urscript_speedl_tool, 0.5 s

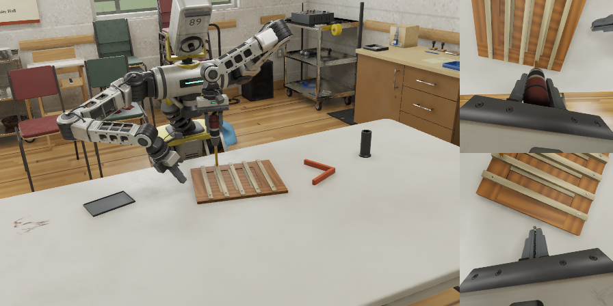R -201 685 1388, 45 87 19, 67 -18 -72, 2. L -85 564 1548, 0 100 -1, -99 0 -14, 36. Base. Camera 734, -2 39 92, 100 5 0

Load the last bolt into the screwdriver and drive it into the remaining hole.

speedl(in_tool([0.180, 0.077, 0.112, -0.10, 0.42, 0.61]), a=5) # right
rq_move(254) # right
speedl(in_tool([0.000, 0.001, 0.000, 0.00, 0.00, 0.00]), a=5) # left
rq_move(255) # left
set_base([0.000, 0.000, 0.000])
